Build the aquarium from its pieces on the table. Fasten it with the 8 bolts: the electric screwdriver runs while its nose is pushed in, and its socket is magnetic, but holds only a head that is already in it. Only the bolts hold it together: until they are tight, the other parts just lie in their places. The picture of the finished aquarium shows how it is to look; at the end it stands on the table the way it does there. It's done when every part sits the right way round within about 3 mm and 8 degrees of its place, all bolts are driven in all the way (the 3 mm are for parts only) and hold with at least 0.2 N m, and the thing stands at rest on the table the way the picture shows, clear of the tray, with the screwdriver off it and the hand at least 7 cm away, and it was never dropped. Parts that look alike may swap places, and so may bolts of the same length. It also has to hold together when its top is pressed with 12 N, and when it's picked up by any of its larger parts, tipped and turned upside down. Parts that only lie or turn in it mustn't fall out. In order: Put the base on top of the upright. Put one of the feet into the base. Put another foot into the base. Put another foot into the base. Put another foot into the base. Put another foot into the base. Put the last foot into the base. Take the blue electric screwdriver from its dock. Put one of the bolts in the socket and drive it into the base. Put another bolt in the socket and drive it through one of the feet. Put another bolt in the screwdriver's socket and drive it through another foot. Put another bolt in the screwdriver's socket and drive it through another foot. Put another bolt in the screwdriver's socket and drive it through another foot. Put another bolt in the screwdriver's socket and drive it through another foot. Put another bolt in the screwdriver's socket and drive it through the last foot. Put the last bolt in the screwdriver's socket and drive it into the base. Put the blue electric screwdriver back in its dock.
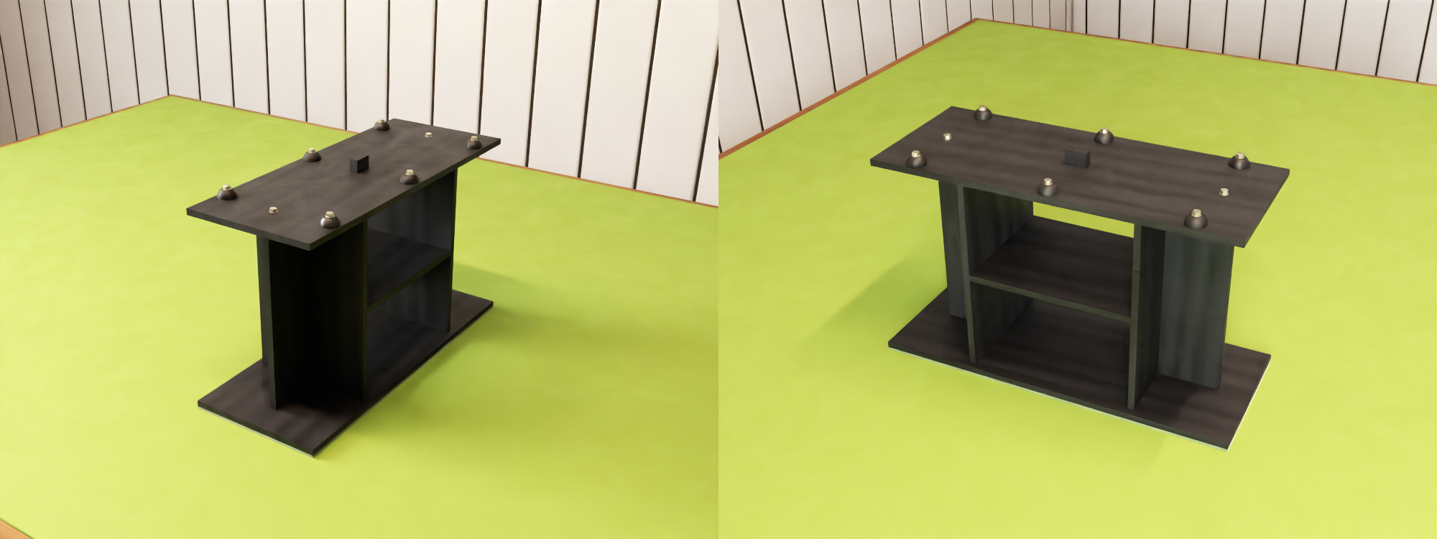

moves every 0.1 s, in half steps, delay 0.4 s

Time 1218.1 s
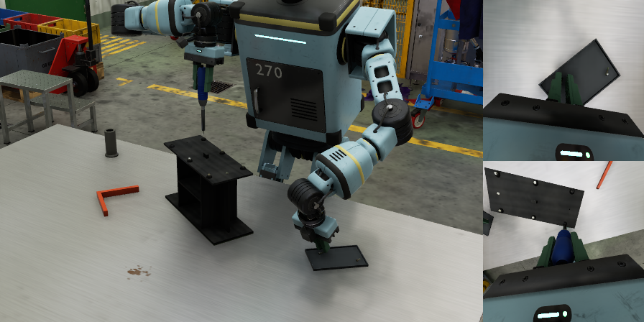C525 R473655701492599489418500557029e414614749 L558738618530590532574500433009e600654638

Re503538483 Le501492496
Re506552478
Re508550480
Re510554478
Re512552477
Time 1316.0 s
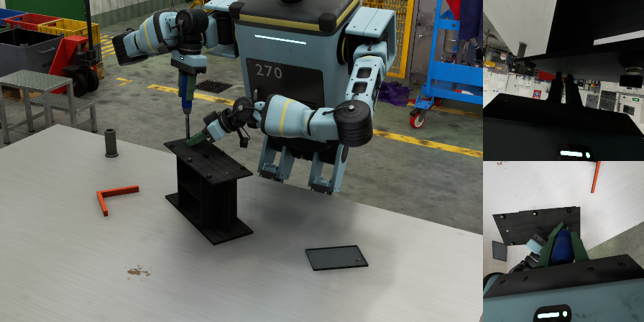C525 R462657690489599492438500578029e416633742 L464692691420556522473500404009e576656642

R451492491e486470533 L590496431494474471500
R460502494e487476529 L591506427496472468500
R475512497 L593514426499470465500
R489510498e496492511 L593510426499470465500
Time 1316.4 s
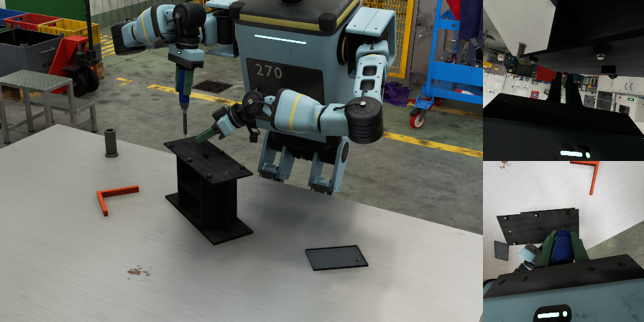C525 R458652689489599492438500578029e414625747 L475687684423561517479500402009e587650637

R498508498e500486508 L593508426499470465500
R500506500 L596512428503470465500
R500504500e499488504 L598512427505470466500
L596516428507470466500
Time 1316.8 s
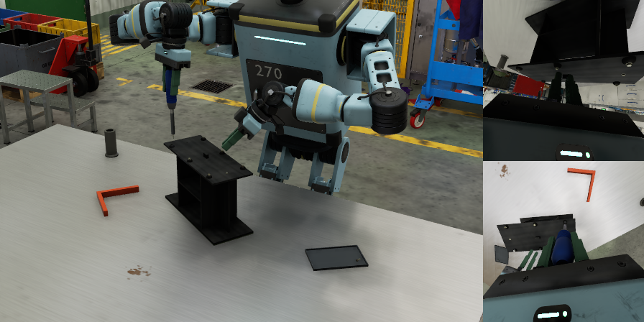C525 R451653688490599492438500578029e412621751 L495688669437578500500500400009e600641634

L596524432509468465500
L591532437510470467500
R500500502 L590542441512470467500
L588550442514470469500
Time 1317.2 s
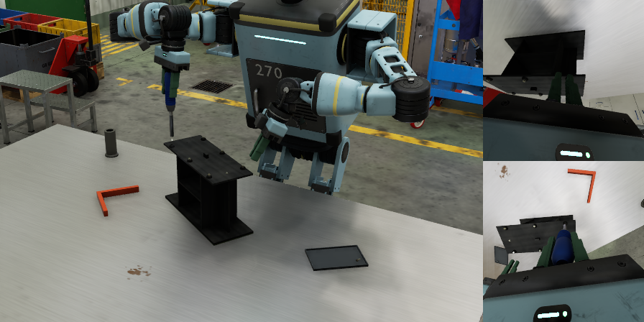C525 R451654688489599492438500578029e412619752 L516690653459591491522500403009e613635634

L585554444515470471500
L583554447516470470500e518504507
L581552447519470472500
L583552445519470474500
